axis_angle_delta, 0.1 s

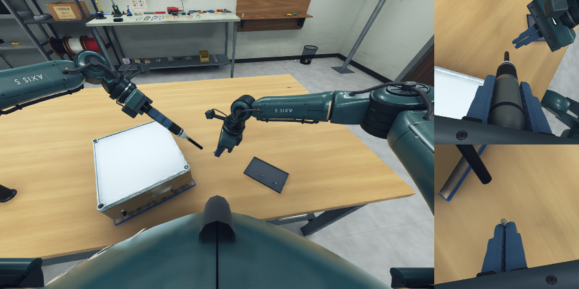R 479 -3 72, -3 35 -94, 98 -16 -9, 2. L 485 159 214, -1 -63 -78, -76 -50 41, 29. Base. Head 0 48. Camera 109 0 528, 67 0 -74, 0 -100 0

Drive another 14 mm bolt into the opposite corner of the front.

right position: 0.6 2.2 0.5; rotation: 0.16 -0.48 0.86 9.3; gripper: 0.0
left position: 0.1 -0.6 -0.7; rotation: -0.95 0.30 -0.06 0.2; gripper: 1.5
base: 0.0 0.0 0.0
